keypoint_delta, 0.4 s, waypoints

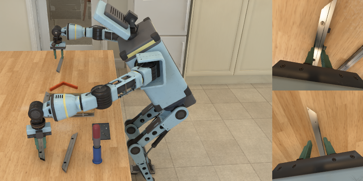R -558 963 2250, 0 100 -1, -100 0 -8, 40. L -435 1012 1243, 0 100 0, 95 0 31, 23. Base. Camera 1043, 2 48 88, 100 -4 0

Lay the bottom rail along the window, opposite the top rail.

R500500500 L505455512479499494523499509 B500500500
